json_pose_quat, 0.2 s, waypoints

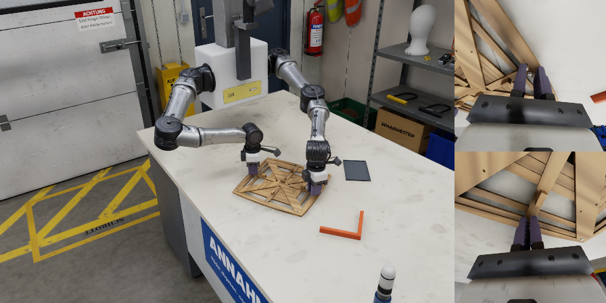R 417 -161 30, 0 0 -100, 86 -52 0, 5. L 657 -41 28, 0 0 -100, 97 -26 0, 17. Base. Camera 1524 -851 896, -77 40 -51, 49 87 -6
{"right": {"position": [0.417, -0.161, 0.030], "rotation": [0.000, -0.871, -0.492, -0.001], "gripper": 0.005}, "left": {"position": [0.657, -0.041, 0.028], "rotation": [0.003, -0.792, -0.610, 0.000], "gripper": 0.017}, "base": [0.000, 0.000, 0.000]}

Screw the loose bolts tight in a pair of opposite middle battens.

{"right": {"position": [0.417, -0.161, 0.027], "rotation": [-0.001, -0.959, -0.282, 0.002], "gripper": 0.006}, "left": {"position": [0.657, -0.041, 0.029], "rotation": [-0.001, -0.825, -0.565, -0.001], "gripper": 0.005}}
